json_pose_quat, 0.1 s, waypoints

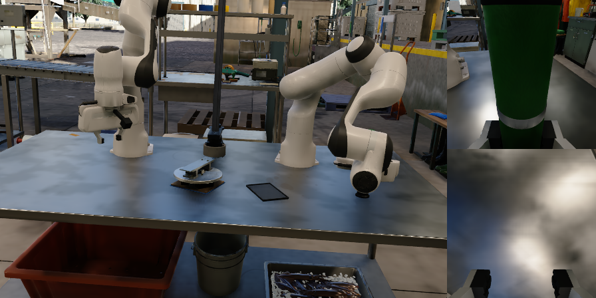R 540 -294 951, 0 0 -100, 76 -65 0, 54. L 409 558 894, -96 26 -3, 26 97 1, 30. Camera 1883 149 1309, -96 -6 -27, -7 100 4
{"right": {"position": [0.540, -0.294, 0.951], "rotation": [0.002, 0.907, 0.421, -0.001], "gripper": 0.054}, "left": {"position": [0.409, 0.558, 0.894], "rotation": [0.689, -0.093, -0.712, -0.094], "gripper": 0.030}}

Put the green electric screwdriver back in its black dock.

{"right": {"rotation": [0.002, 0.909, 0.417, -0.006]}, "left": {"position": [0.409, 0.558, 0.887], "rotation": [0.686, -0.091, -0.717, -0.091], "gripper": 0.000}}
